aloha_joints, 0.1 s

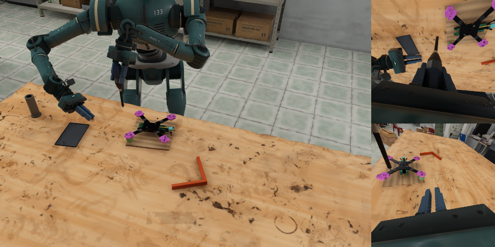R joints 34 67 -50 103 -58 30 -86, 508 -221 120, 51 76 -42, 85 -36 37, 10. L joints 79 3 -64 99 60 -101 50, 441 -99 257, 36 -26 -89, 58 81 0, 34. Torso joints 346. Base. Camera 1518 138 905, -77 3 -63, 3 100 0
[1.378, 0.045, -1.115, 1.736, 1.041, -1.756, 0.865, 0.31, 0.597, 1.176, -0.869, 1.795, -1.006, 0.528, -1.500, 0.09, 0.346, 0.000, 0.000, 0.000]

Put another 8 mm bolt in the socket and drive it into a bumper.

[1.332, 0.178, -1.142, 1.911, 1.063, -1.746, 0.915, 0.00, 0.813, 1.063, -1.004, 1.687, -1.320, 0.669, -1.441, 0.09, 0.350, 0.000, 0.000, 0.000]
